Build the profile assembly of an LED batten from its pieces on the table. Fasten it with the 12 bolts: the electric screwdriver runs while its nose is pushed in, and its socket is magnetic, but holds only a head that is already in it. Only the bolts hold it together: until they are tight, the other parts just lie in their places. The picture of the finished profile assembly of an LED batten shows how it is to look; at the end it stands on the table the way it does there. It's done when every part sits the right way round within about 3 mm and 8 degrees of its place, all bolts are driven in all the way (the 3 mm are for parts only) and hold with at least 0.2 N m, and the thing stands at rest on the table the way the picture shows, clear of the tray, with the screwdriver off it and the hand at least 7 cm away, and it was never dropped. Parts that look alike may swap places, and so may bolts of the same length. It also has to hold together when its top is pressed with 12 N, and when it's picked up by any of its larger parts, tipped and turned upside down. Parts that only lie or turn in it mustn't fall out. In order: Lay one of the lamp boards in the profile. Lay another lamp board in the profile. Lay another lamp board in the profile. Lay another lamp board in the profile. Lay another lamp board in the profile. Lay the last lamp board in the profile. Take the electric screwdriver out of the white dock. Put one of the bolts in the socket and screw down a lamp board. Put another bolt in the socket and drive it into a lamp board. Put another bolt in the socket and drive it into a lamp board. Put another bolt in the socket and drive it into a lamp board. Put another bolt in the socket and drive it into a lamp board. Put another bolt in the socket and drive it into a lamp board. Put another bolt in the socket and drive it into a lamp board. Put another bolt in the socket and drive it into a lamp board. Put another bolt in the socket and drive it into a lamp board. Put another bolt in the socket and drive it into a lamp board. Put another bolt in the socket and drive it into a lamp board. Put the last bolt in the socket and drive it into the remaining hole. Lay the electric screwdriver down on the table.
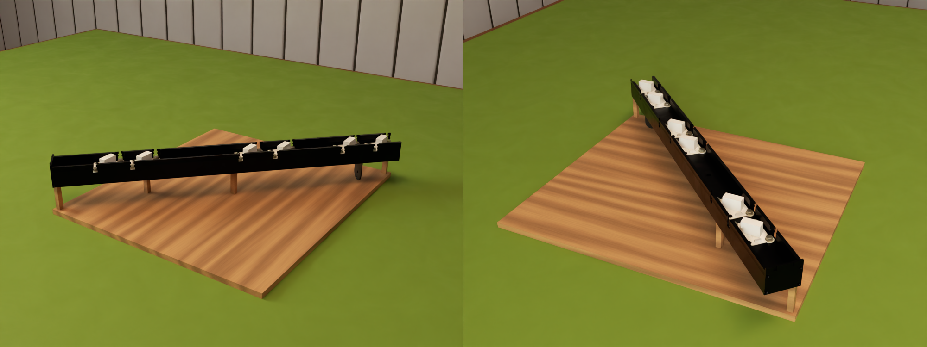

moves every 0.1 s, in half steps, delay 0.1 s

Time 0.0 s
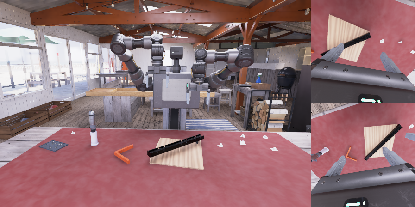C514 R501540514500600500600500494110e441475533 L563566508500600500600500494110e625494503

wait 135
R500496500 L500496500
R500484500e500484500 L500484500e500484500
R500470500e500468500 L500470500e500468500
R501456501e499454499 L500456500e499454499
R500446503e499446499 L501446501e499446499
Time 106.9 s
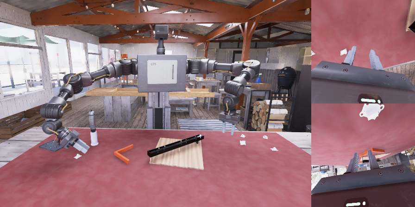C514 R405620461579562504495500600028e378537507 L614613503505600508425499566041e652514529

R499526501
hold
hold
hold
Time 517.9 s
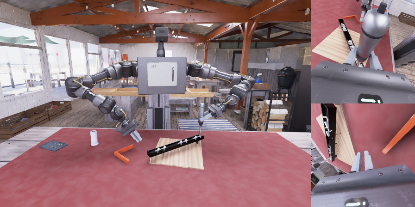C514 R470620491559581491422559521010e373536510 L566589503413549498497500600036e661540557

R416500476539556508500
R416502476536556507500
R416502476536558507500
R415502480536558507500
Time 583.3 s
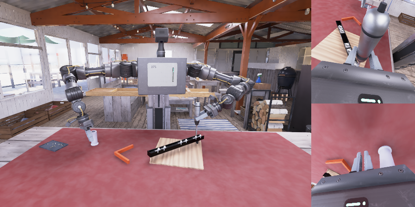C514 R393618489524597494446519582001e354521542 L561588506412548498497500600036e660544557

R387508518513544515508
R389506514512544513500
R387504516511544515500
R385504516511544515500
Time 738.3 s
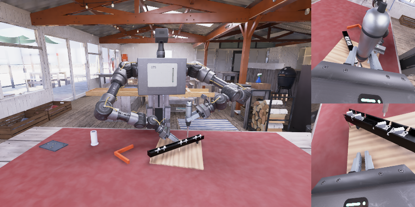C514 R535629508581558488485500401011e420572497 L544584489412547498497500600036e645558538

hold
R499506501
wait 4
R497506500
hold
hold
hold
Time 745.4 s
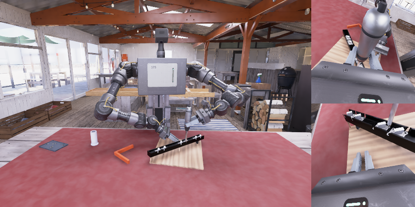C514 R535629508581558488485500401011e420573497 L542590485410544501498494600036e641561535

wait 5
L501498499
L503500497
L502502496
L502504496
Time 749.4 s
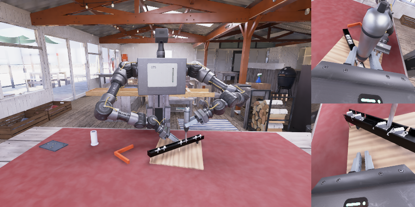C514 R535629508581558488485500401011e420573497 L541591487412547497497500600036e642562536

L501506499
hold
hold
L500506500
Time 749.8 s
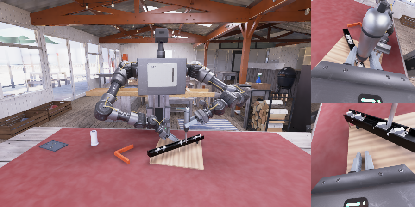C514 R535629508581558488485500401011e420573497 L541592487412547497497500600036e642562536

hold
L500508500
hold
hold
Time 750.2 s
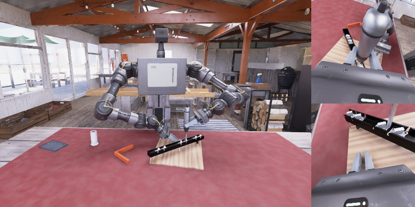C514 R535629508581558488485500401011e420573497 L541592487412547497497500600036e642562537

hold
hold
hold
hold
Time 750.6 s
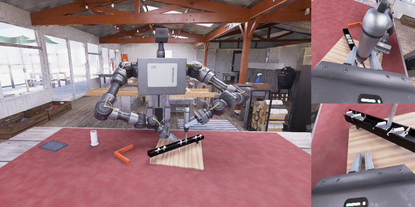C514 R535629508581558488485500401011e420573497 L541592487412547497497500600036e642562537

hold
hold
hold
hold
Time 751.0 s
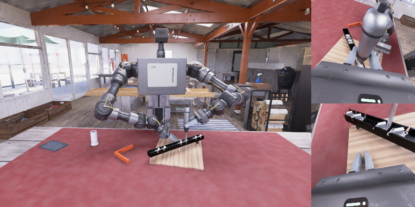C514 R535629508581558488485500401011e420573497 L541592487412547497497500600036e642562537

hold
L501506499
hold
L500508500
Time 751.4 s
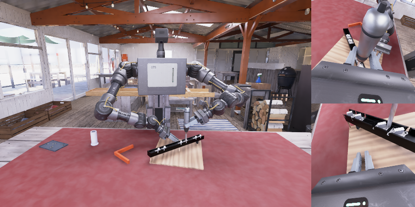C514 R535629508581558488485500401011e420573497 L541592487412547497497500600036e642563537

hold
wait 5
L500502500
L500498500
L500496500
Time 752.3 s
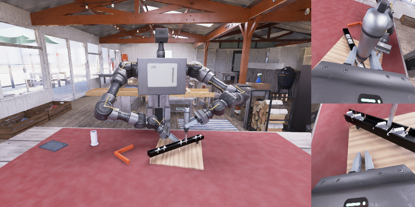C514 R535629508581558488485500401011e420573497 L541592487412547497497500600036e642562536

L500494500
L500500500
L501504499
L501508499
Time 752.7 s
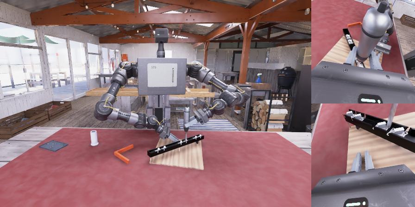C514 R535629508581558488485500401011e420573497 L541592487412547497497500600036e642562536

L500510500
R497506500 L500508500
hold
R497508500
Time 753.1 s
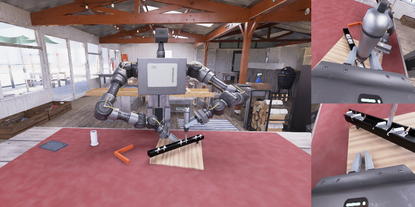C514 R535629508581558488485500401011e420573497 L541592487412547497496500600036e642563537

hold
hold
hold
L500500500
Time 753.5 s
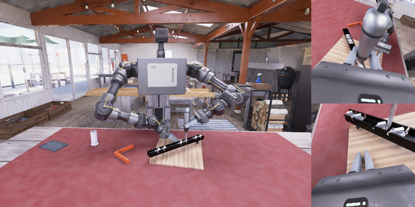C514 R535629508581558488485500401011e420573497 L541592487412547497497500600036e642562537

L500490500
L500484500
L500478500
L501480499
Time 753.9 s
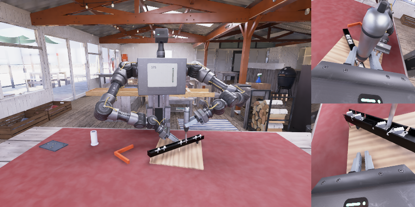C514 R535629508581558488485500401011e419573497 L541590487412548497497500600036e642561536

R499508501 L500490500
hold
L500498500
hold
hold
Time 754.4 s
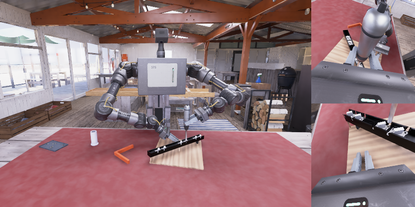C514 R535629508581558488485500401011e420573497 L541589487412548497497500600036e642561536

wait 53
R496502501
R489484502
R474464502504502502500
R458448498511508501500
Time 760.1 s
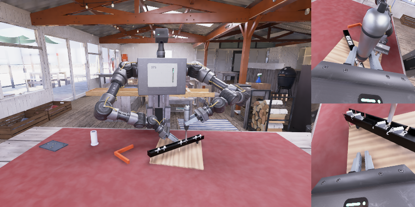C514 R534627508580559488485500401011e417571496 L541589487412547497497500600036e642561536

R439450493523518501500
R427468488538528503500
R420486480549538504503e439448496
R418500478554542505500
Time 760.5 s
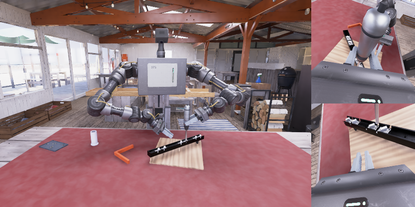C514 R521619506578562488471518406011e405561495 L541589487412548497497500600036e642561536

R418502478554544505500
R416502479552546507500
R416502479552546507497
R416504479551548505500
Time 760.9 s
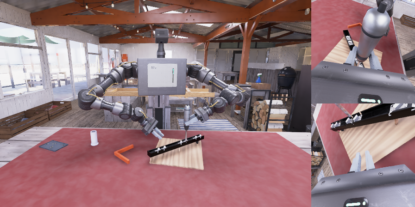C514 R505620502572569489444547432014e393552497 L541589487412548497497500600036e642561536

R418502478549550507500
R418502478546550507497e451452520
R418500478546550507500
R418502478546552507503
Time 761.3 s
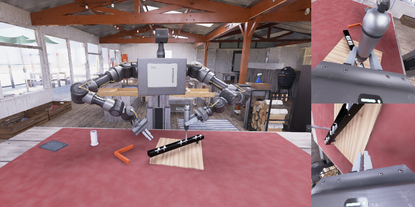C514 R488620498565575490425561473007e382543502 L541589487412548497497500600036e642561536

R416502479546554507500
R415502477544554506500
R415502477542554508500
R416500479542556508500
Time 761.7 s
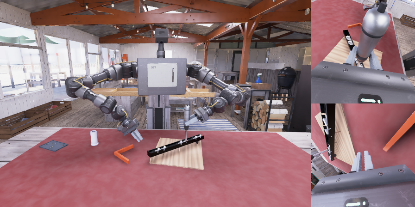C514 R471620493558581491422559521010e374536509 L541589487412548497497500600036e642561536

R416500479539558508500e467466530
R416502482539558508500
R416502485536558507500
R414502486536558507500
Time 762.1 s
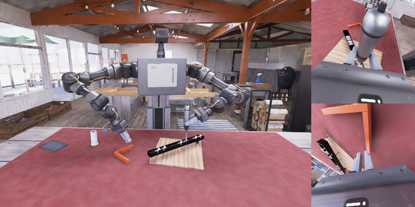C514 R454620489551586492437543565010e367530515 L541589487412548497497500600036e642561536

R414502489535560509500
R416502490532560509500
R417502494532560509500
R415502501531560510500
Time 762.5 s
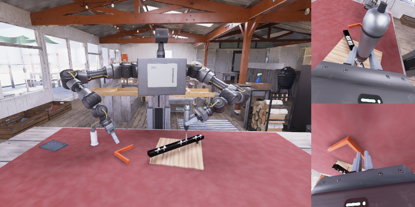C514 R437621487543590493469522592010e362527523 L541589487412548497497500600036e642561536

R413500506529562509500e478480536
R410500508528564510500 Le501494499
R412498510525564510497
R412500510525564510500
